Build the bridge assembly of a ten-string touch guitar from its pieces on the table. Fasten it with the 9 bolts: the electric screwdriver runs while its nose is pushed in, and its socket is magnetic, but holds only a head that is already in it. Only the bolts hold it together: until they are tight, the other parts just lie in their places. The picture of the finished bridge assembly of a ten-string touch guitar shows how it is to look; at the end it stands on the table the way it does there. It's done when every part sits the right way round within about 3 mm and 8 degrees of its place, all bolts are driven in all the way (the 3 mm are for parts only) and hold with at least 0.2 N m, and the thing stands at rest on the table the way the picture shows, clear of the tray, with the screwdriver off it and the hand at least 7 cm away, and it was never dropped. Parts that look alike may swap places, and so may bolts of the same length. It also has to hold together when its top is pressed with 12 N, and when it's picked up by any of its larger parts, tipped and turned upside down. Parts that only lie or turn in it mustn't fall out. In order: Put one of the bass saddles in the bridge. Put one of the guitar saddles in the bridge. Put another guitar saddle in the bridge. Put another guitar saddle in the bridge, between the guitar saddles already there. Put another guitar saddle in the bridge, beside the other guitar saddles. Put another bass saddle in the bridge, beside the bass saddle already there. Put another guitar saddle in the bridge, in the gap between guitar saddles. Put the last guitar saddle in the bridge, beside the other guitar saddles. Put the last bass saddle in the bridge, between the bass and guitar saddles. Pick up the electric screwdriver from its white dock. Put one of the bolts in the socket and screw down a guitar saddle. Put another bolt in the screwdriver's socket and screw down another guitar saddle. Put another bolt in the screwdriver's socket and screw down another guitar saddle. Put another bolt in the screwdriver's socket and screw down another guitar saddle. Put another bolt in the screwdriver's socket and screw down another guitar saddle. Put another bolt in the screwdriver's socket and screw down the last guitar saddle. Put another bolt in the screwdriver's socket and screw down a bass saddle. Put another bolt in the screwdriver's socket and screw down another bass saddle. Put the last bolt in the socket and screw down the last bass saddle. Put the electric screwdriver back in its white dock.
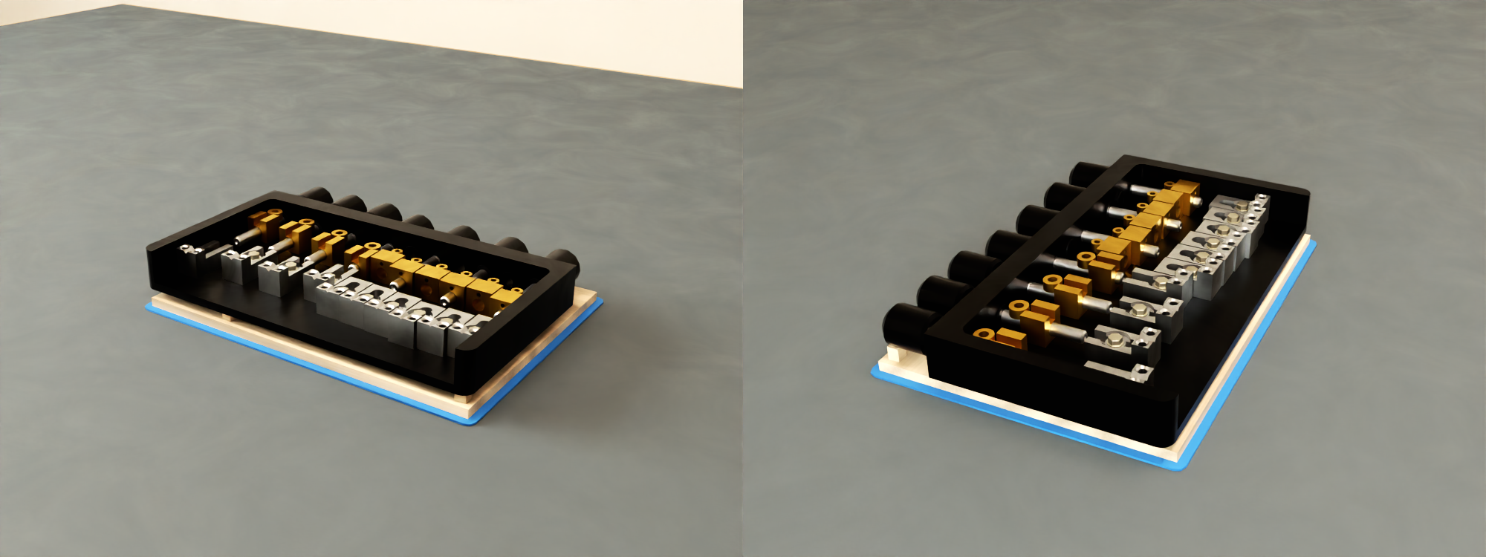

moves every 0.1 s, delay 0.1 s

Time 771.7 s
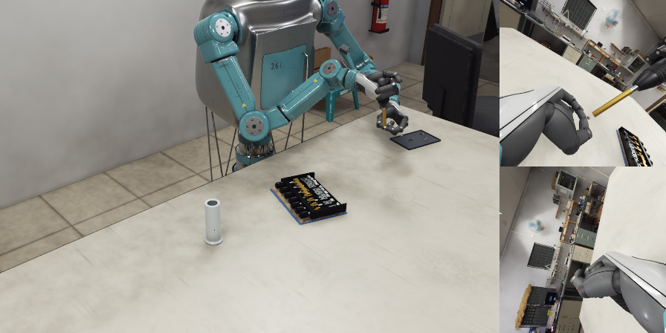C528 R612621610595472486499541409000t536563603i520534572m506534571e510665634 L609671634434528430425487565000t518459605i520447607m507455563e613660756

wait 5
Rm500510485
L500499499499501501500t501495497
L499497498497502501500
L499495498494502501500
L498496498491503502500
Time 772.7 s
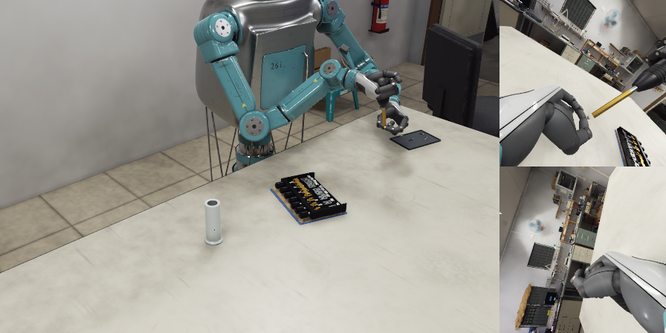C528 R612621610595472486499541409000t536563603i520534572m505533571e510665634 L609671634433526431426487566000t518459605i520447607m507455563e614659755

L499498498490502502500
L501499498493501502500e508493499
L501499499495500501500
hold
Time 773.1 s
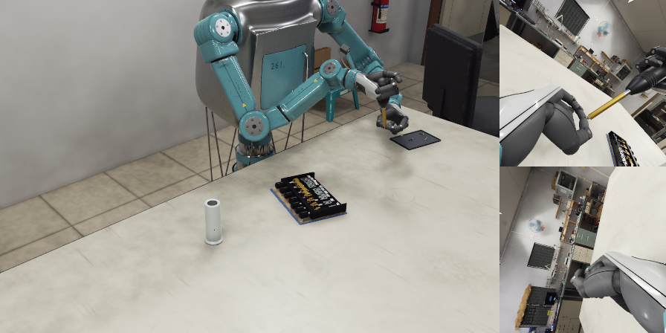C528 R612621610595472486499541409000t536563603i520534572m505533571e510665634 L608669633430516430429493570000t518460605i520447607m507455563e619655755

Rm500511486
L499500499
L499500498
L499500498
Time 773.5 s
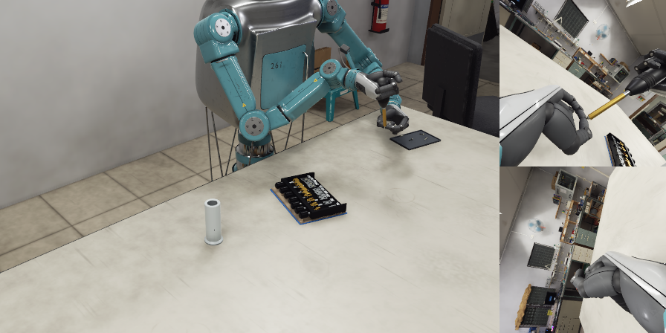C528 R612621610595472486499541409000t536563603i520534572m505533571e510665634 L608669633430514430429495570000t518460605i520447607m507455563e618656755

L500500498t502494497
hold
L500500499
Lt501494497
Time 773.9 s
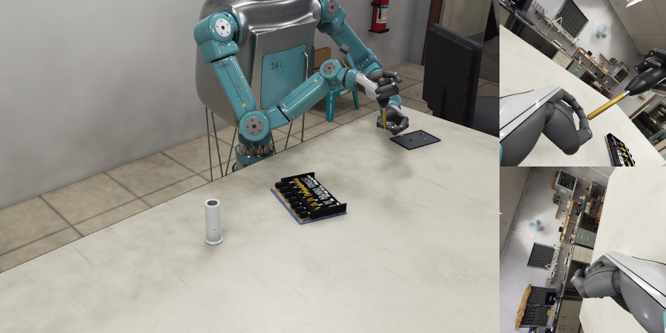C528 R612621610595472486499541409000t536563603i519534572m505533571e510665634 L608669632430514430429495570000t519460606i520447607m507455563e618656754

Rm501511486 L499500500501500500500e501500499
L499500501505500499500
L499499501508499498500
L500498501510498498500
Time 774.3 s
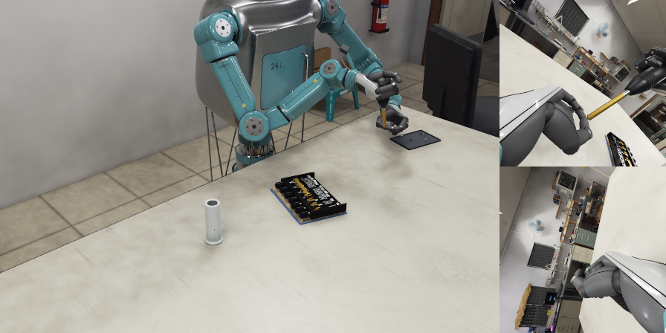C528 R612622610595472486499541409000t536563603i519534572m506533571e509665634 L608669632430517430429493570000t519460606i520447607m507455563e619655754

L500498501510498498500
L500499501506495497500
L500500501501492496500
L499500501498491495500
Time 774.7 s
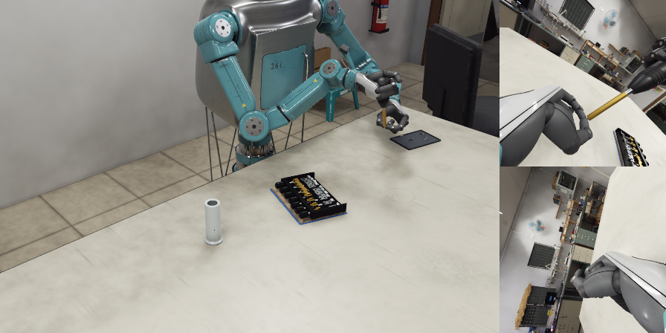C528 R612621610595472486499541409000t536563603i520534572m506533571e510665634 L608669632434528430425487565000t519460606i520447607m507455563e613660754

Rm500511486 L499500500498491495500
L499500500497490496500
L499499501497490496500
L499499501498493497500
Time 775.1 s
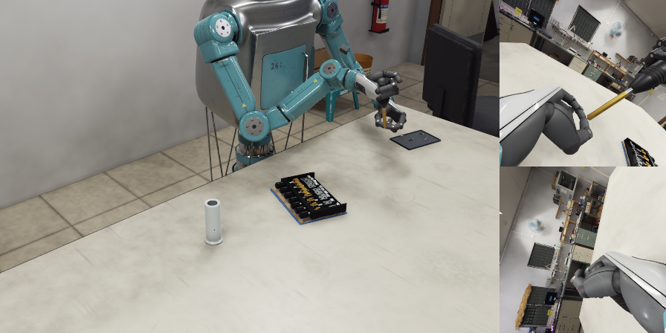C528 R612621610595472486499541409000t536563603i519534572m506533571e510665634 L609669632447530421416494555000t519460606i520447607m507455563e601667754

hold
hold
hold
hold
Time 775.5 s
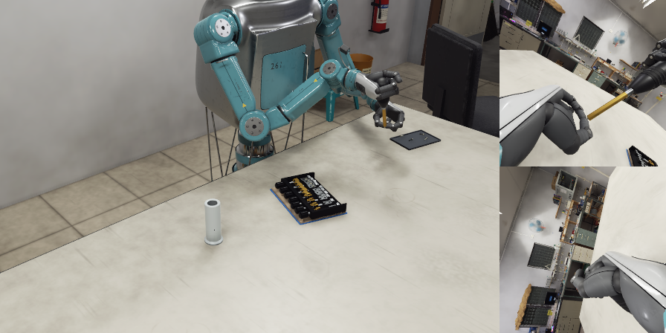C528 R612621610595472486499541409000t536563603i519534572m506533571e510665634 L609669632452530417413498549000t519460606i520447606m507455563e594670753

L500500500
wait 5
L500501501
hold
hold
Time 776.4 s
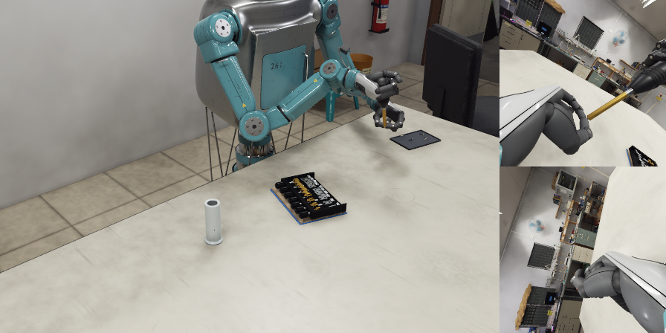C528 R612621610595472486499541409000t536563603i519534572m506533571e510665634 L609669632452530417413498549000t519460606i520447606m507455563e595670754

L500501500t499494497i500505498
hold
hold
Lt500493497
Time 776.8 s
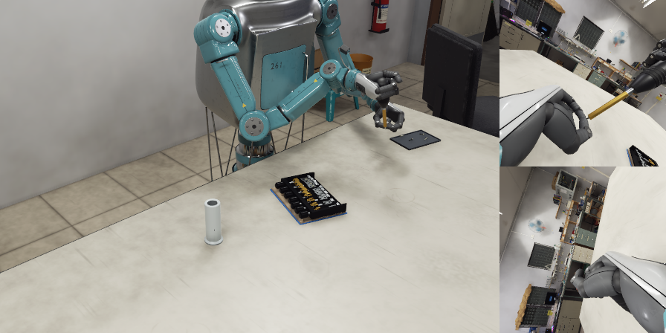C528 R612621610595472486499541409000t536563603i519534572m506533571e510665634 L609670633452530417413498549000t519459605i519448606m507455563e594670754

L500500500500502500500
L500500500498506502500t500493496i501506497
L500500499497509504500
L500500500497510505500
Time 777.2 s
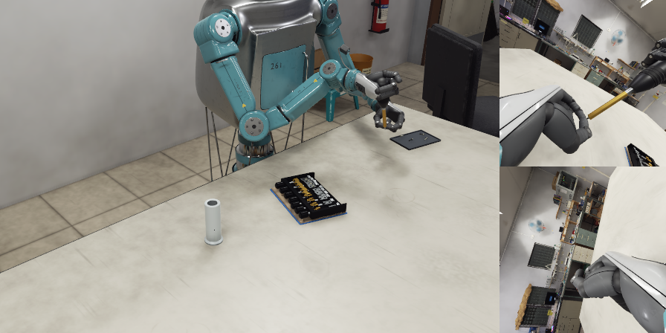C528 R612621610595472486499541409000t536563603i519534572m505533571e509665634 L608670633449528419415497553000t518458606i519448607m507455563e598668755

L500500500496511505500
L499500499496512506500
L501500500497510505500
L503500500497505503500
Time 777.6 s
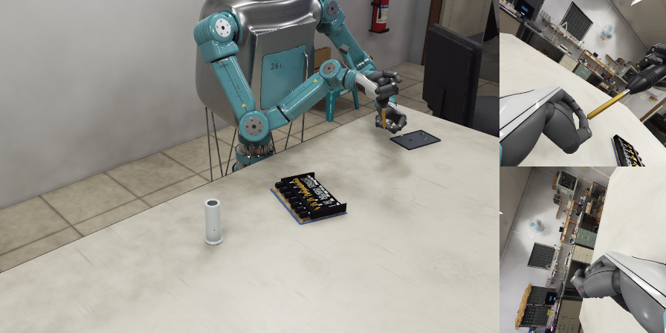C528 R612621610595472486499541409000t536563603i519534572m505533571e509665634 L607669632434519427425495566000t518458606i519448607m507455563e616657756

L502500500497502502500
R500499500501501500500
L500499500499500500500
L499500500
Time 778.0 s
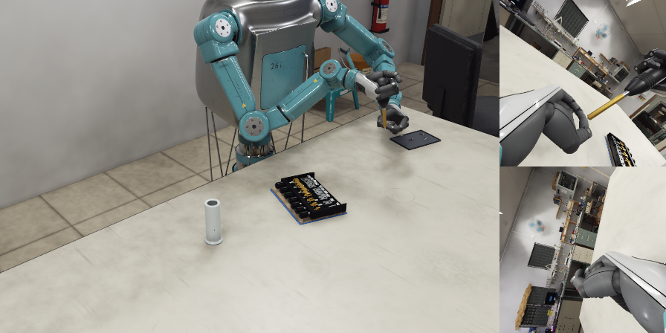C528 R612621610595472486498541409000t536563603i519534572m505533571e510665634 L608669632430515430429495570000t518458606i519448607m507455563e627646753

L498500499
L499501498
L499501498
L500501498
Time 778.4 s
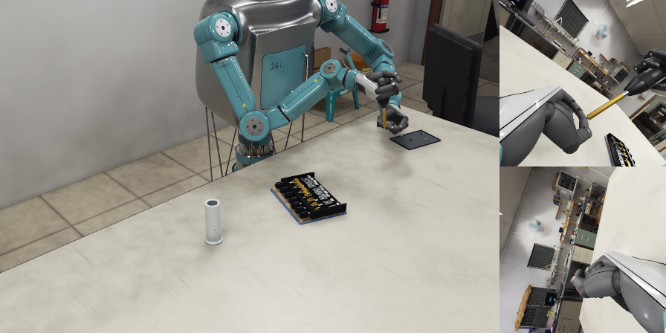C528 R612621610595472485498541409000t536563603i519534572m505533571e510665634 L608669632431514430428495570000t518458606i519448607m507455563e627647753

hold
L500500499
L498499499502500500500
L498499500505500499500e480522505
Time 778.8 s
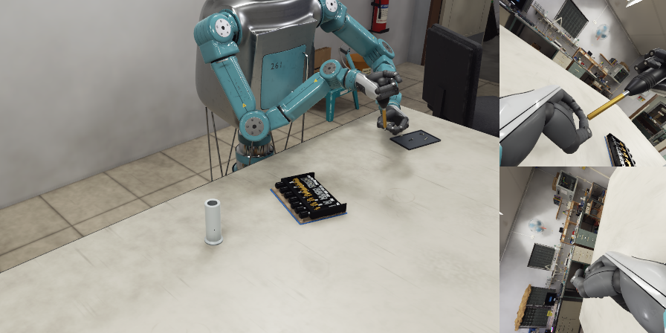C528 R612621610595472486498541409000t536563603i519534572m505533571e510665634 L608669632431514430428495570000t518458606i519448607m507455563e627647752

L499498501509499498500e474526506
L500498502511498497500
L501498502510496497500t500495497i501504498
L500499501505493497500t500496498m500500502
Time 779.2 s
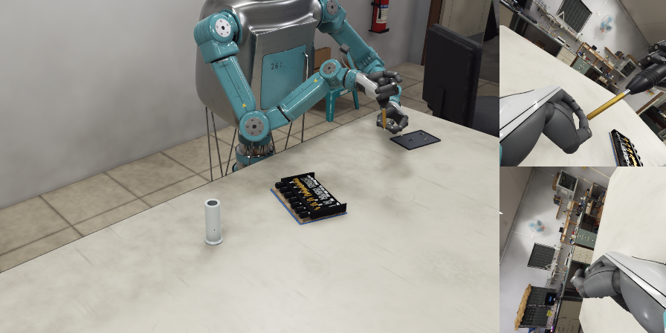C528 R612621610595472486498541409000t536563603i519534572m505533571e510665634 L608669632432524431427489568000t518458606i519448607m507455563e619655754

L499500500500491496500t500495497
L499500500497491495500i501505498
L499500500497490495500t500494496i501505497
L499500500497490495500t500493496i500506497
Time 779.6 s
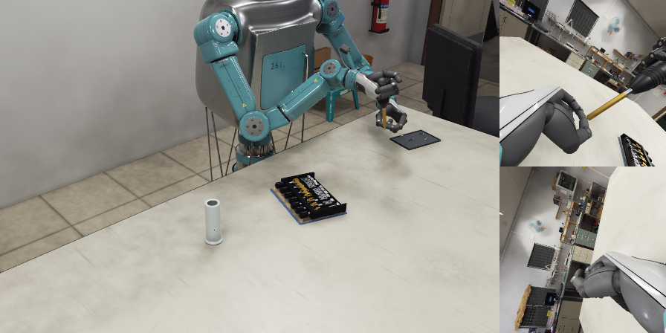C528 R612621610595472485498541409000t536563603i519534572m505533571e510665634 L608669632442529424420492559000t518458606i520448607m507455564e608663755

L499500501498491496500i500506497m500500499
hold
L500500500499498499500
Lm500500499
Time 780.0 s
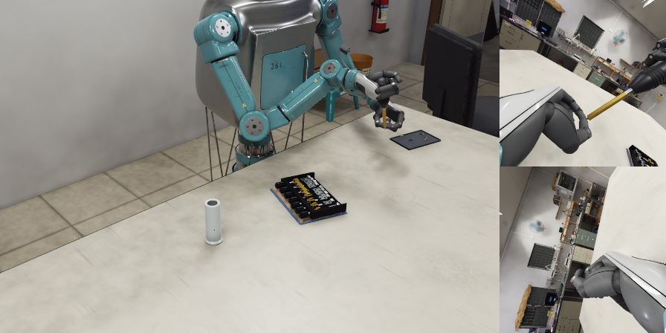C528 R612621610595472485498541409000t536563603i519534572m505533571e510665634 L609669632452530417413497549000t518458606i519449607m507455564e597669754

hold
hold
Ri503510485
hold
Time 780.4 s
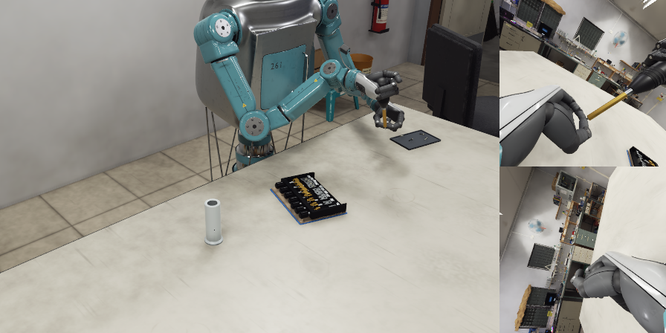C528 R612621610595472485498541409000t536563603i519534572m505533571e510665634 L609669632453530417413498549000t518458606i519449607m507455563e596670754

L499501499500501500500t501492496
Lt501495497i501503498m500500502
Lt500502499i500497500m500503504
Lt500507500i499492501m500501509
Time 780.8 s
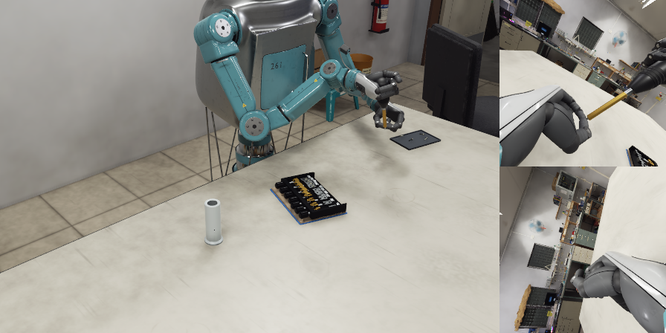C528 R612621610595472485498541409000t536563603i520534572m505534571e510665634 L609669632452530417413498549000t518458606i519449607m507455563e597669754

Lt500508500m500500506
Li499493501m500500506
Lm499499503
R500500500 Li500499500
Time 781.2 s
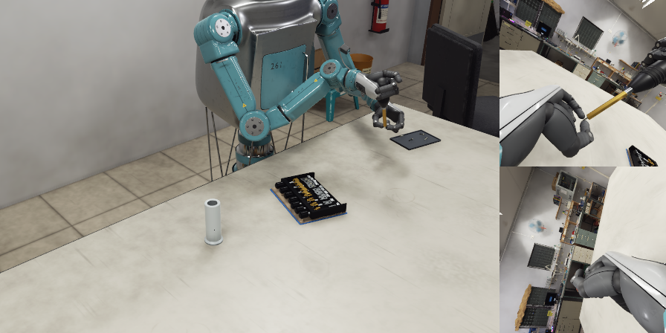C528 R612621610595472485498541409000t536563603i520534572m506533571e510665634 L608669632452530417413498549001t518465606i518441608m507457571e597669754

Lm500499502
Ri502510484 L500500501m500500501
L501501501
L501502502
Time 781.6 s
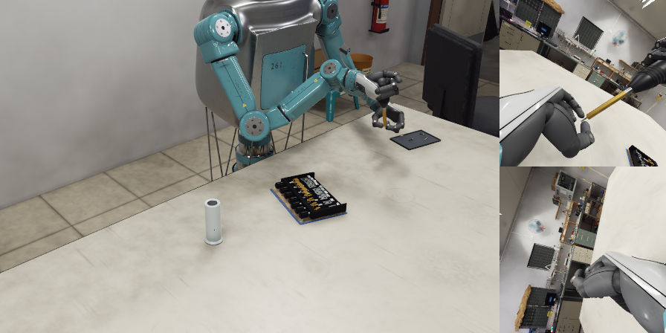C528 R612621610595472485498541409000t536563603i520534572m506533571e510665634 L608669632452530417413498549003t518466606i518440608m506456574e597669754

L501504502
L501506503
L502507504
hold
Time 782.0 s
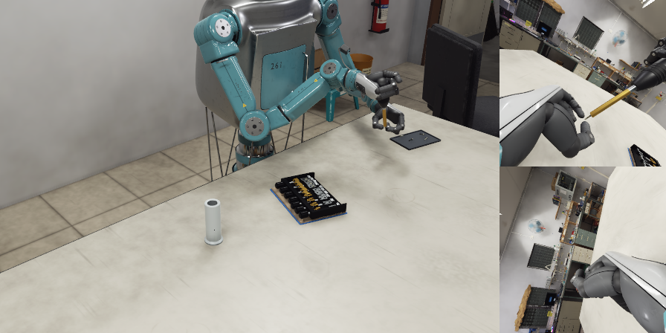C528 R612621610595472485498541409000t536563603i520534572m506533571e510665634 L609671633452530417413498549003t518466606i518440608m506456574e597669755

L501501501
hold
L500500500
hold
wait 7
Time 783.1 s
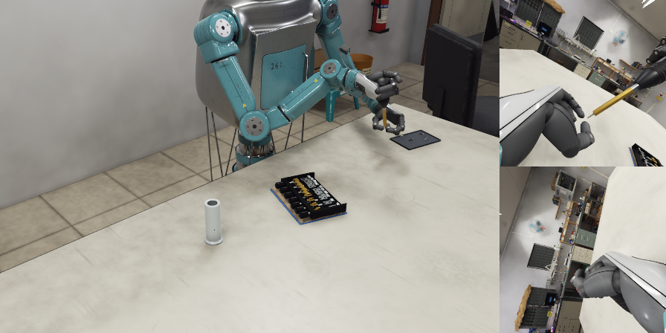C528 R612621610595472485498541409000t536563603i520534572m506533571e510665634 L609672634452530417413498549003t518466606i518440608m506456574e597669756

hold
hold
hold
hold
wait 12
